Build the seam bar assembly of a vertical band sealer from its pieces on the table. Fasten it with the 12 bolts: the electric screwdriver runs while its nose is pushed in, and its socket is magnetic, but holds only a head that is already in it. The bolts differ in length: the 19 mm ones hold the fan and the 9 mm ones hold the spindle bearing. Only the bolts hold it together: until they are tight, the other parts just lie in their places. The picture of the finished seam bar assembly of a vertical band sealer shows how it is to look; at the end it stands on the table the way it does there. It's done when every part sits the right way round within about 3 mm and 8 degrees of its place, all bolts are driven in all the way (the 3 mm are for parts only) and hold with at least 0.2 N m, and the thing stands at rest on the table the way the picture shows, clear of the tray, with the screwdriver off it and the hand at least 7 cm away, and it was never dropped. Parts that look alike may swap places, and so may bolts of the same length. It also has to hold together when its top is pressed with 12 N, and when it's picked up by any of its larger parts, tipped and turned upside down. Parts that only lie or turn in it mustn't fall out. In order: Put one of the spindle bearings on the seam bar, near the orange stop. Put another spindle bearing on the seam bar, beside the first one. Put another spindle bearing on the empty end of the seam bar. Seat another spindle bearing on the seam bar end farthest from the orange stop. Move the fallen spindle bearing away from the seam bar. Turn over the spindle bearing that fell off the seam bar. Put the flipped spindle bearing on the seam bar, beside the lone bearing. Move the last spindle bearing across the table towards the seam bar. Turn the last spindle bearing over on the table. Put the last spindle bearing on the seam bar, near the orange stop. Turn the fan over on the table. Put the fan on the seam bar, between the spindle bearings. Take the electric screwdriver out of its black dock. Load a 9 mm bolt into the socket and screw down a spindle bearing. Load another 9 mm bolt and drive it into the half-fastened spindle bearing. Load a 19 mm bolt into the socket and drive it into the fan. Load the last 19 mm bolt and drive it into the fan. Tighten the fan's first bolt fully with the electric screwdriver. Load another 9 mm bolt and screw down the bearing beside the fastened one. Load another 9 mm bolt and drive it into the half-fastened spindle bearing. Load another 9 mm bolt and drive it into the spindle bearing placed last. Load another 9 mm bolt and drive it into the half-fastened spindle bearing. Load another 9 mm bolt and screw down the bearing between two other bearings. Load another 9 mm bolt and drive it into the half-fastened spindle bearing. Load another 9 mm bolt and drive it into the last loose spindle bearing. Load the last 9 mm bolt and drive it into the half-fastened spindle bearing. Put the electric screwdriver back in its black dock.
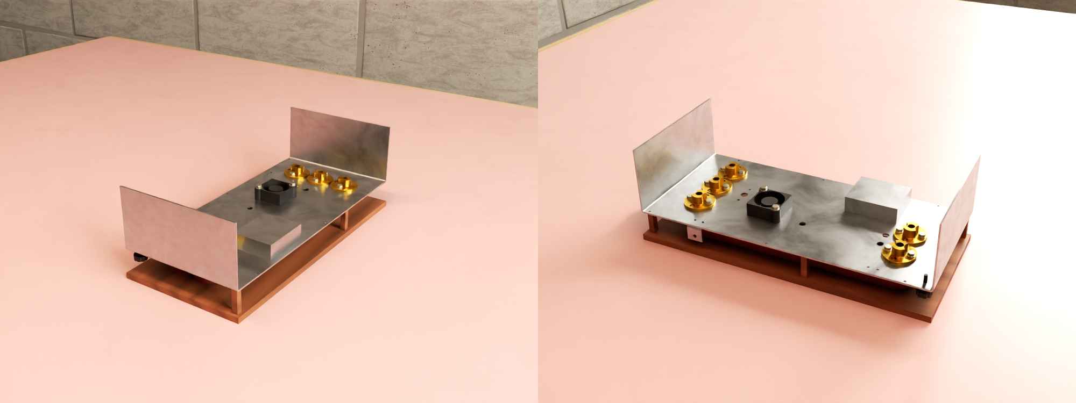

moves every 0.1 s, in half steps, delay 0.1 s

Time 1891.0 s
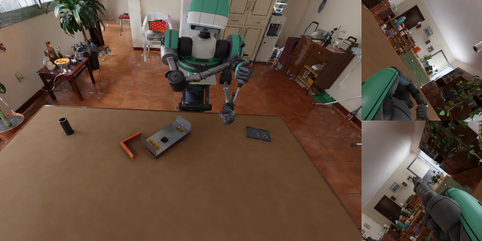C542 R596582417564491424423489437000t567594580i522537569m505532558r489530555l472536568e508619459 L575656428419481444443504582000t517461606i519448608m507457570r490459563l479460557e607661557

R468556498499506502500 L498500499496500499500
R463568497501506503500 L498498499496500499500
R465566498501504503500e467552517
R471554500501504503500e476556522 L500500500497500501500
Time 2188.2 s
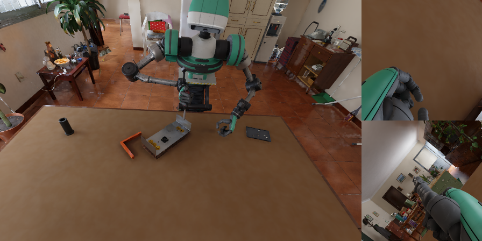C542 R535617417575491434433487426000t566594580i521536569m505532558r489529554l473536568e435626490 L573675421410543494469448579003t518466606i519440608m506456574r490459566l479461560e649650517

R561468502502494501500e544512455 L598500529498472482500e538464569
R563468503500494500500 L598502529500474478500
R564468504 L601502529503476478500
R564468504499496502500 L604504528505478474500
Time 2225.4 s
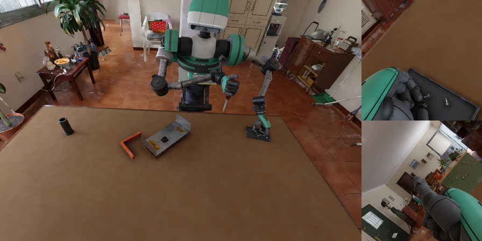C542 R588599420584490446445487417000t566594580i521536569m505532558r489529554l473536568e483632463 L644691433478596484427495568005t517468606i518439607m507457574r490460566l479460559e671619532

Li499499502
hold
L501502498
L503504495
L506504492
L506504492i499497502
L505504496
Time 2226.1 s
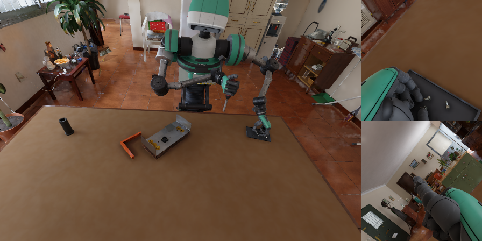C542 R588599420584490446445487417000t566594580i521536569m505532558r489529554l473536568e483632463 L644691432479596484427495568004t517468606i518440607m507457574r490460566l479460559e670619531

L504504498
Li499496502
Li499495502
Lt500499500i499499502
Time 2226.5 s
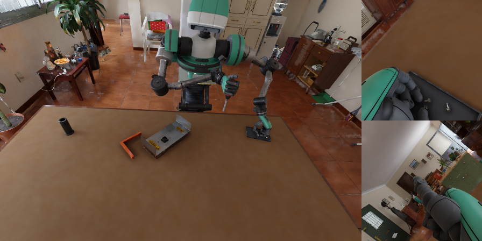C542 R588599420584490446445487417000t566594580i521536569m505532558r489529554l473536568e483632463 L645691431478596484427495568004t517468606i518440607m507457574r490460566l479460559e670620531

Lt500495500i500503501
Li500504501
Li500504500
Lt500498500i500504500
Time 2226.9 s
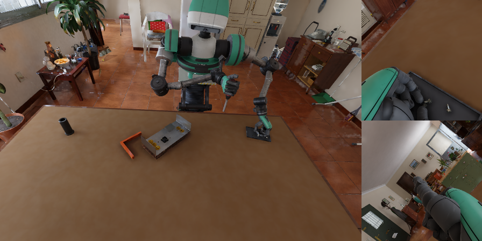C542 R588599420584490446445487417000t566594580i521536569m505532558r489529554l473536568e483632463 L645691431478596484427495568000t517463606i519443607m507457574r490460566l479460559e670620531

Li500504501
Lt500498500i500504501
Lt500498500
L499504502501502498500t500497500
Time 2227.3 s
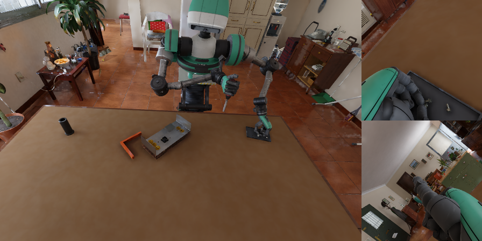C542 R588599420584490446445487417000t566594580i521536569m505532558r489529554l473536568e483632463 L645691431478596484427495568000t517461606i519448607m507457574r490460566l479460559e670620531

Lt500499499i500501499
Lm500500497r500500498l500500498
Lt500499499i500503499r500500497
Lm500500497r500500497l500500497
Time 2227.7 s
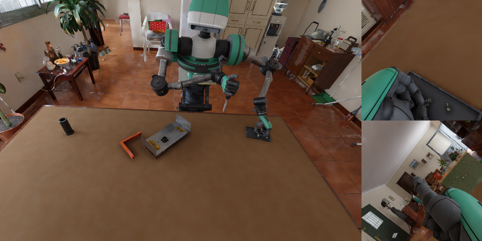C542 R588599420584490446445487417000t566594580i521536569m505532558r489529554l473536568e483632463 L645691431479597485427495568000t518461606i519448607m507457572r490460565l479460558e670620531

Lm500500497r500499498
Lr500499498
L499502502i500502500
L499498502i500501500
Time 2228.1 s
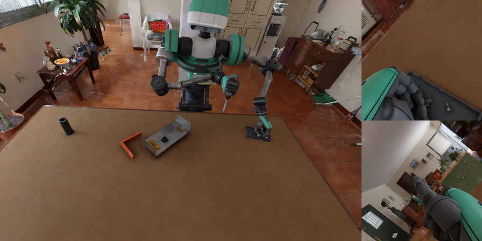C542 R588599420584490446445487417000t566594580i521536569m505532558r489529554l473536568e483632463 L645691431479597484427495568000t517462606i519448607m507457569r490459562l479460556e670620531

L501492503
L501488503m500500501
L500482500t500499500r500500501
L500480500l500500501
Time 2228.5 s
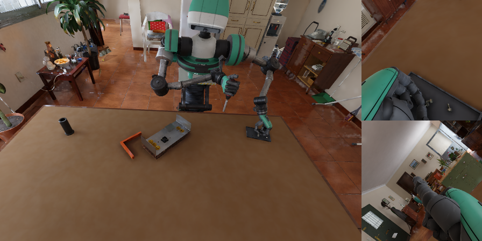C542 R589599420584490446445487417000t566594580i521536569m505532558r489529554l473536568e483632463 L645690431479597485427495568000t517461606i519448608m507457569r490459561l479460556e671618531

L500484500
L500492500
Lm499500501
L500498500
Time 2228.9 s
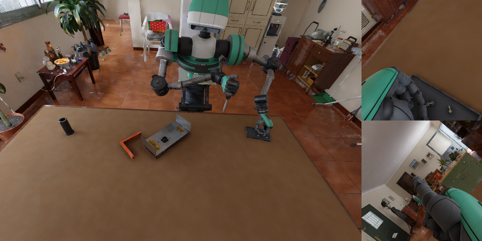C542 R588599420584490446445487417000t566594580i521536569m505532558r489529554l473536568e483632463 L645687431479597485427495568000t517461606i519448608m507457570r490459562l478460557e672616530

Lm500500501
hold
hold
hold
Lr500500501
hold
hold
hold
hold
hold
hold
hold
hold
hold
hold
Li500502499
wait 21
L500498500499500502500
L493484500497500505500
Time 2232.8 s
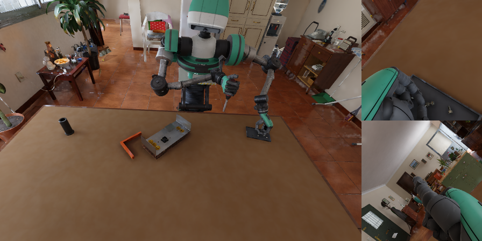C542 R588599420584490446445487417000t566594580i521536569m505532558r489529554l473536568e483632463 L645687431479597485427495568000t517461606i519448608m507457571r490459563l478460557e672616530

R502498501500496500500 L480468501492502512500
R501498503 L463462502487506520500
R501498503502494501500 L454468501482508527500
R501498503 L450472500480508530500
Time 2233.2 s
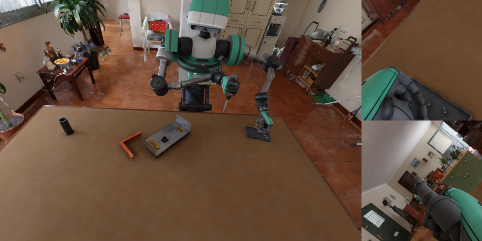C542 R589599420584490447446487416000t566594580i521536569m505532558r489529554l473536568e482632463 L641682431471594480429493570000t517461606i519448608m507457571r490459563l478460557e672614533

R501498503499496502500 L449472497479508532500
R501498503499496502500 L448474499478508533500
R501498503500494500500 L445474500478508533500
R501498503502494501500e491492496 L445476500479508532500
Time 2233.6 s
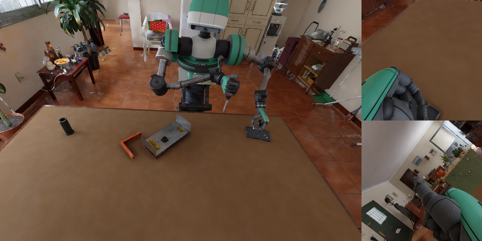C542 R589599421586490450449487415000t566594580i521536569m505532558r489529554l473536568e481632463 L630677430451582470435489575000t517461606i519448608m507457571r490459563l478460557e669620542

R501498503502494501500 L445476500479508532500
L445476497478508533500
R499498502500496500500 L445476497478508533500
R501500503499496502500 L442478497479508532500
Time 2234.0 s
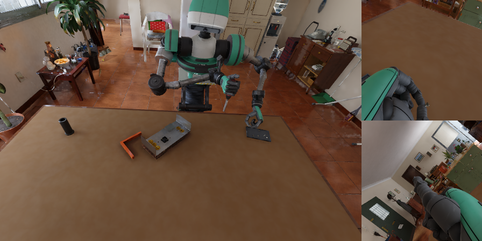C542 R589599421588490453452488413000t566594580i521536569m505532558r489529554l473536568e480631463 L618671429433564462442487580000t517461606i519448608m507457571r490459563l478460557e666625547

R501500503499494502500 L438480500479510532500
R501498503 L437480497478510533500
R499498502502496501500 L440480496478508533500
R501498503502494501500 L437482497479508532500
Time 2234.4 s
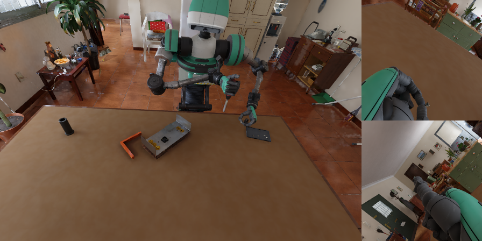C542 R589599422589490456455487412000t566594580i521536569m505532558r489529554l473536568e478631463 L606666428419541459450487586000t517461606i519448608m507457571r490459563l478460557e663630547

R501498503500494500500 L436484498479508532500
R499498502500496500500 L436484498479508532500
R500500500500496500500 L437484497479508532500
R502500501502494501500 L436486496479508532500
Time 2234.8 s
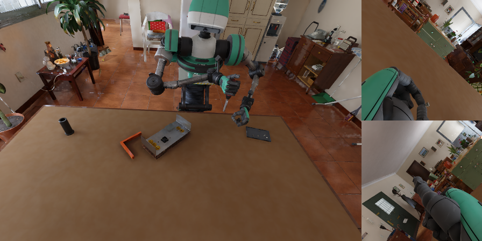C542 R590599422591490459458487410000t566594580i521536569m505532558r489529554l473536568e477631463 L592662428410516459457490590000t517461606i519449608m507457571r490459563l478460557e658637545

L433488496479508532500
R501496503499496502500 L435488497479508532500
R501498503499496502500 L438486500478508529500
R501508503 L458490501485506519500
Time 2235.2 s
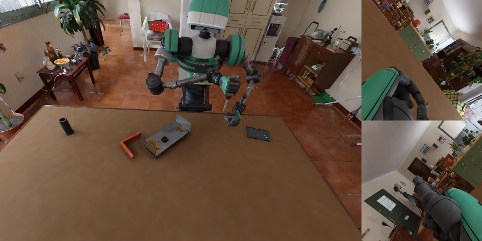C542 R590599423592490462461488409000t566594580i521536569m505532558r489529554l473536568e476630463 L579658427407489464464495593000t517461606i519449608m507457571r490459563l478460557e653645538

R499518502
R499526502
R502524501500498500500
R502520501
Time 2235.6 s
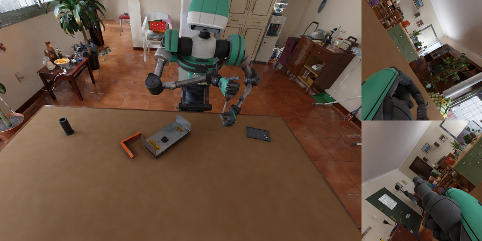C542 R590602423592490463462487408000t566594580i521536569m505532558r489529554l473536568e475632464 L574657427408479467466499594000t517461606i519449608m507457571r490459563l478460557e651648535

R500516500e497500501
R500510500
R500504500
hold
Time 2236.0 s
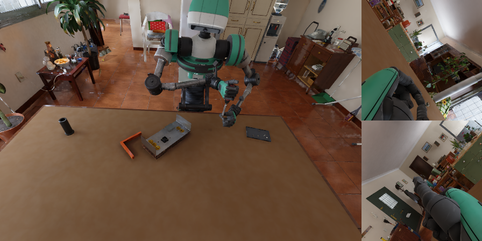C542 R590606423593490464462487408000t566594580i521536569m505532558r489529554l473536568e474632465 L574657427408480467467499594000t517461606i519449608m507457571r490459563l478460557e651648535

hold
R500500500
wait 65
L500498500
L501496498502500497500t501497499i501503498m500499499r500500499l500500499
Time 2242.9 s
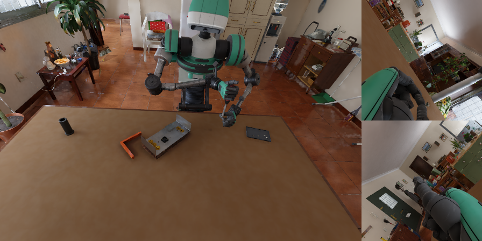C542 R590606423593490464463487408000t566594580i521536569m505532558r489529554l473536568e474633465 L574657427408480467467499594000t517461606i519449608m507457571r490459563l478460557e651648535

L504494498506498492500m500499498r500500497l500499498
L504492498506498492500m500500497
L500492500m500500497r499500497l500499498
R499498502 L500492500r499499498
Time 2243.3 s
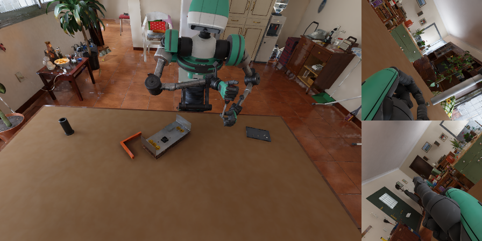C542 R590606423593490464463487408000t566594580i521536569m505532558r489529554l473536568e474633465 L574656426407484466466497594000t518461606i520449608m507456568r490459561l478460555e651648536

L500494500
L502494501m500500499
Ll501500499
L501496503
